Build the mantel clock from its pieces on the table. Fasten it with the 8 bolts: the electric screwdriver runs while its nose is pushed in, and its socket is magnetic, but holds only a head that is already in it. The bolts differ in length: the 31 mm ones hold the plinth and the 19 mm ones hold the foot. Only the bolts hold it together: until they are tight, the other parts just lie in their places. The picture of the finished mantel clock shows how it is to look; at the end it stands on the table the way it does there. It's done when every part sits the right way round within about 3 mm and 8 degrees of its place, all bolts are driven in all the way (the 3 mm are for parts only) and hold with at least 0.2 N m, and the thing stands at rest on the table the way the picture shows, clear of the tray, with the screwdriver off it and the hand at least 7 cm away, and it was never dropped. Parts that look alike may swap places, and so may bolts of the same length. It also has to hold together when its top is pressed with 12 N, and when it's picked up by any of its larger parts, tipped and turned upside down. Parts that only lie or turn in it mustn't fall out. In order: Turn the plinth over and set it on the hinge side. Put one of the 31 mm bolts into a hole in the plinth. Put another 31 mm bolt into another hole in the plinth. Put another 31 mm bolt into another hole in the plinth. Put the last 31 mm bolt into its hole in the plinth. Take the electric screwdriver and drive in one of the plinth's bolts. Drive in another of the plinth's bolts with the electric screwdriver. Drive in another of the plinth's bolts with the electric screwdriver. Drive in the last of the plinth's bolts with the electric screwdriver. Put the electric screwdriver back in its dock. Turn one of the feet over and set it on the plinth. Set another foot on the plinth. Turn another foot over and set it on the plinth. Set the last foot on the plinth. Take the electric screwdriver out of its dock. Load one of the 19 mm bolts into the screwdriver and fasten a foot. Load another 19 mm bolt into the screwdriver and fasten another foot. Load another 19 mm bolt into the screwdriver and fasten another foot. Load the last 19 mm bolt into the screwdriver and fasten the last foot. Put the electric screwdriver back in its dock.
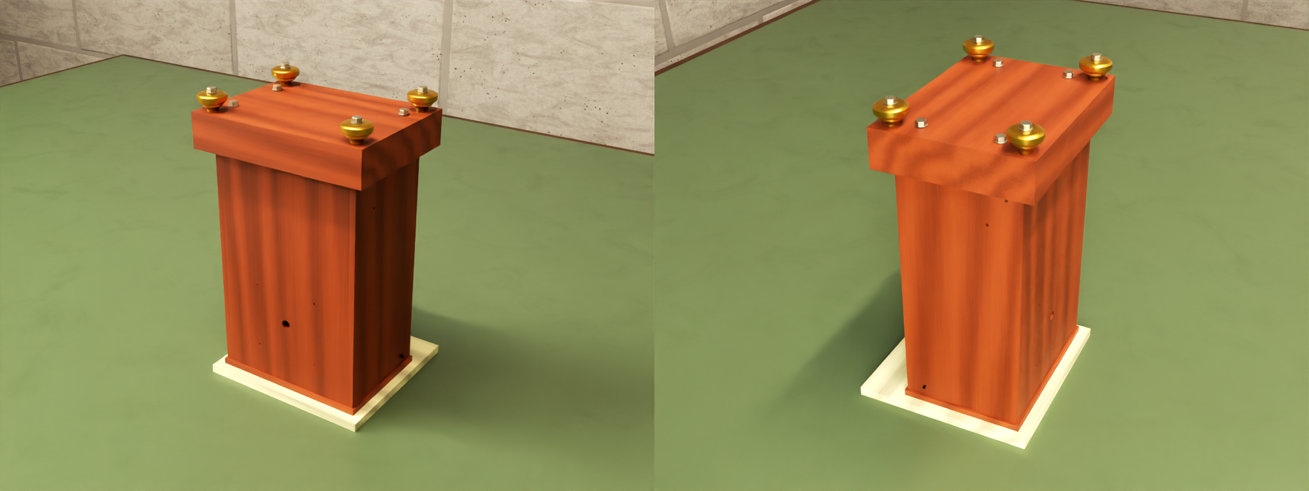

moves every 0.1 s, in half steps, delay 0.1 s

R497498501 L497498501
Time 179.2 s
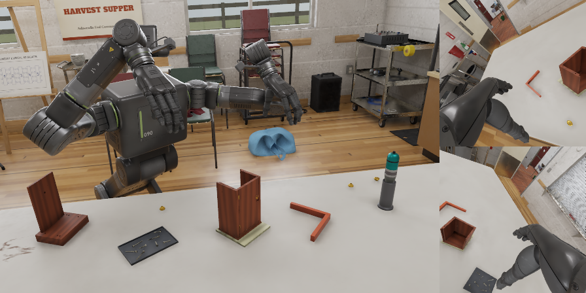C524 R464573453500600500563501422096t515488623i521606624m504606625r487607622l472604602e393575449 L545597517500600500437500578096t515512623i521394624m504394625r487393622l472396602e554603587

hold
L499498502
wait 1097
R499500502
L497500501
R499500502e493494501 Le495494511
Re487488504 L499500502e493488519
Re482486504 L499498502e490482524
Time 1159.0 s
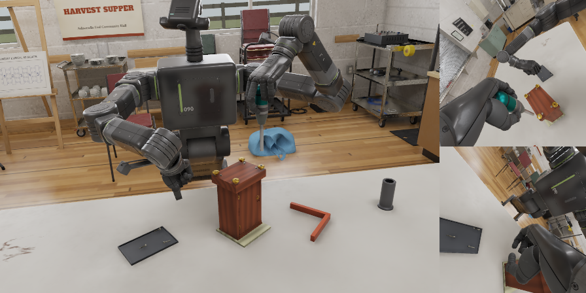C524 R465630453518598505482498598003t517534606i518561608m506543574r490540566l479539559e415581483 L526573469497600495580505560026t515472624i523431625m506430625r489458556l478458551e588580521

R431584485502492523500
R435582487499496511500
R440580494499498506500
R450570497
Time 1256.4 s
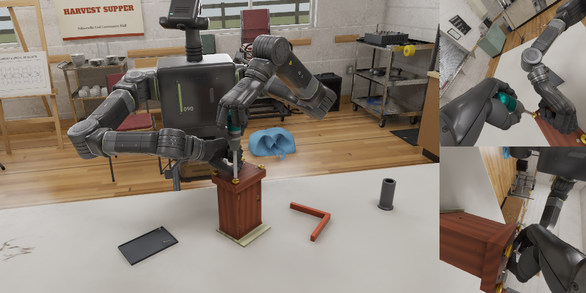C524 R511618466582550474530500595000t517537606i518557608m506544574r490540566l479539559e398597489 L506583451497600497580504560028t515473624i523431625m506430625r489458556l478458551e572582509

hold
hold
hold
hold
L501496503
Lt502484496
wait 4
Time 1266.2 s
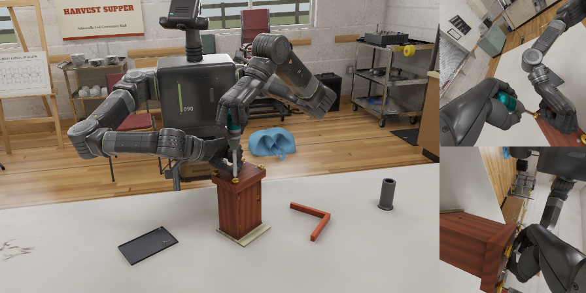C524 R511618466582550474530501595000t517537606i518557608m506544574r490540566l479539559e398596489 L506583451497600497580505560027t516473624i524431625m506430625r489458556l478458551e572582509

L500500504
hold
L499498502
L499498502
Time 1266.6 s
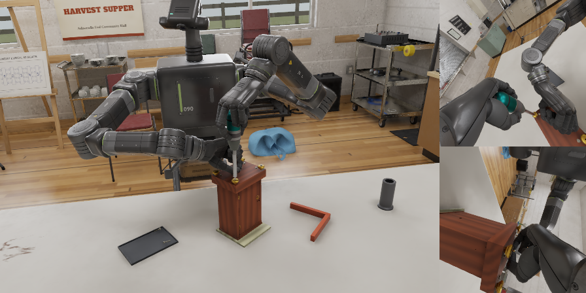C524 R511618466582550474530501595000t517537606i518557608m506544574r490540566l479539559e398596489 L506583451497600497580505560027t516473624i524431625m506430625r489458556l478458551e572582509

hold
L499498502
L501500503
hold
L499496502
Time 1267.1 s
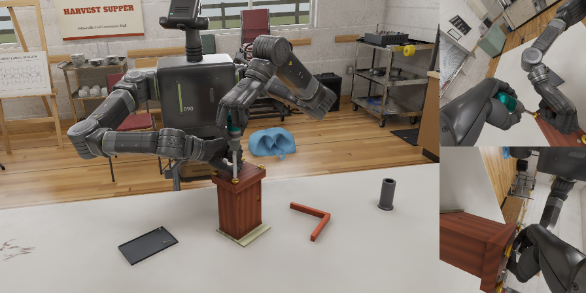C524 R511618466582550474530501595000t517537606i518557608m506544574r490540566l479539559e398596489 L506583451497600496580505560027t516473624i523431625m506430625r489458556l478458551e572583509

hold
hold
hold
hold
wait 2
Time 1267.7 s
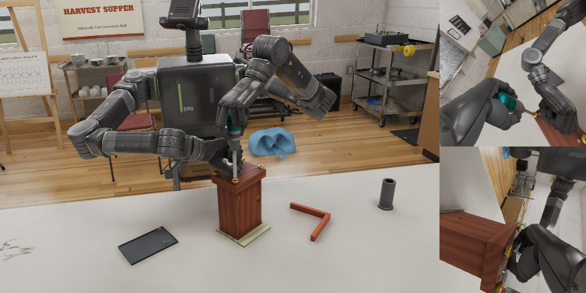C524 R511618466582550474530501595000t517537606i518557608m506544574r490540566l479539559e398597489 L506583451497600497580505560027t516473624i523431625m506430625r489458556l478458551e572582509

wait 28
Lm500507498
L500494504
L500492504
L499490502
L499492502
L501496503
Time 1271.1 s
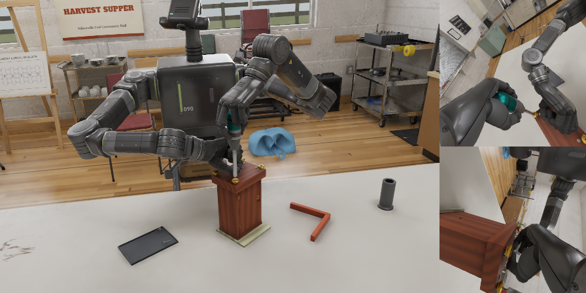C524 R511618466582550474530501595000t517537606i518557608m506544574r490540566l479539559e398596489 L506583451497600497580505560027t516473624i523431625m507430625r489458556l478458551e572582509

hold
L499498502
L499498502
L499500502
